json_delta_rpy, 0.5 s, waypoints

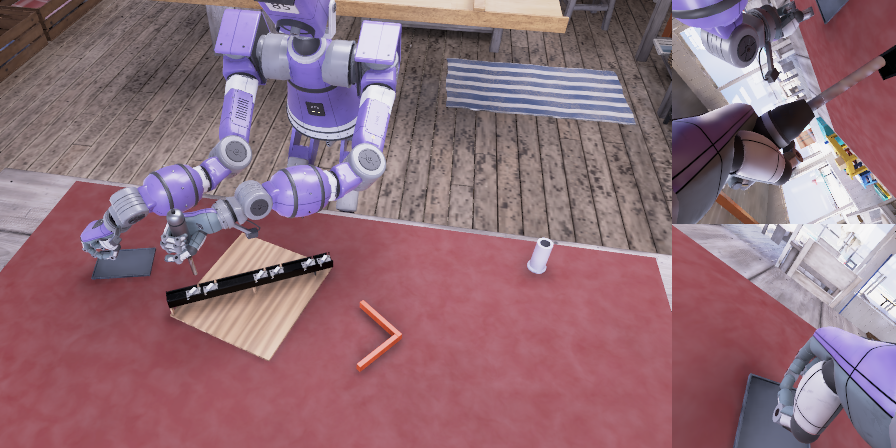R 616 -418 41, 1 -6 -100, 1 -100 6, 0, tips 17 39 106, 19 52 108, 7 45 64, -10 42 58. L 740 -142 232, 97 -18 -18, 18 98 0, 0, tips 36 -63 103, 20 -36 70, 6 -35 69, -9 -32 64. Base. Camera 1408 366 1082, -70 -16 -70, -21 98 -1

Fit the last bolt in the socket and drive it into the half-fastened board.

{"right": {"position": {"x": -0.3, "y": 0.0, "z": 0.1}, "thumb": {"thumb_x": 1.0, "thumb_y": 4.3, "thumb_z": -1.8}, "index": {"index_x": 0.9, "index_y": -4.5, "index_z": -2.8}, "middle": {"middle_x": 0.0, "middle_y": 0.0, "middle_z": -0.1}, "ring": {"ring_x": 0.0, "ring_y": -0.8, "ring_z": 0.6}}, "left": {"position": {"x": -6.9, "y": -6.9, "z": 18.7}, "rotation": {"roll": 3.6, "pitch": -3.4, "yaw": -0.1}, "thumb": {"thumb_x": -1.2, "thumb_y": -2.5, "thumb_z": -1.3}, "index": {"index_x": 1.3, "index_y": -8.0, "index_z": -14.0}, "middle": {"middle_x": 0.0, "middle_y": -8.0, "middle_z": -11.5}, "ring": {"ring_x": -1.2, "ring_y": -11.8, "ring_z": -9.8}}}
